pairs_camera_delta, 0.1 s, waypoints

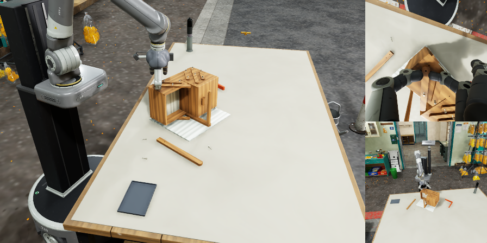R -108 -164 1459, -3 80 60, -5 -61 79, 11, tips 0 -19 158, 30 111 168, 0 15 159, -30 110 168. Base. Camera 855, 0 -84 -55

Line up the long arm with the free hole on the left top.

position x=+0 y=-2 z=+2 rotation rx=+0.0 ry=+2.3 rz=+1.5 grip=-4 thumb thumb_x=+0 thumb_y=+1 thumb_z=-1 index index_x=+0 index_y=+0 index_z=+0 middle middle_x=+0 middle_y=-2 middle_z=-1 ring ring_x=+0 ring_y=+0 ring_z=+0 | base forward=+0 left=+0 turn_left=+0.0
